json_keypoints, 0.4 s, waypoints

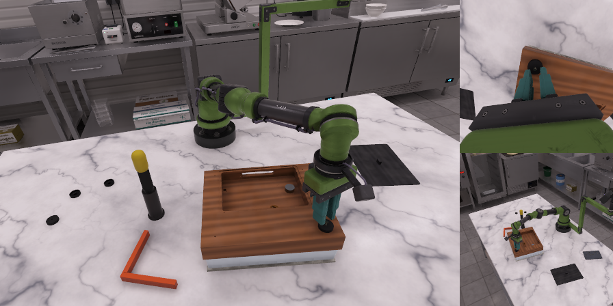R 592 141 131, 5 1 -100, 26 -97 0, 18. Camera 941 -127 592, -80 16 -58, 23 97 -5
{"arm": {"points": [585.6, 139.4, 250.7, 586.9, 159.0, 130.8, 596.9, 122.0, 131.0]}}

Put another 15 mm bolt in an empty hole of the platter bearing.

{"arm": {"points": [584.0, 139.4, 247.3, 585.6, 159.3, 127.4, 595.9, 122.5, 127.5]}}
